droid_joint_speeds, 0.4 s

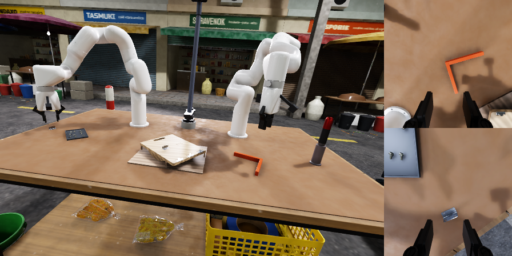R joints -45 17 -16 125 7 39 -111, 294 -751 69, 0 0 -100, 70 -71 0, 46. L joints 45 -34 -49 144 -28 63 67, 401 382 190, 0 0 -100, 79 -61 0, 46. Camera 1171 141 391, -94 -9 -32, -12 99 7

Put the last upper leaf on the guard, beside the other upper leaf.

[-0.13, 0.02, 0.15, 0.02, -0.05, -0.06, -0.88, 0.48, 0.00, 0.00, 0.00, 0.00, 0.00, 0.00, 0.00, 0.48]
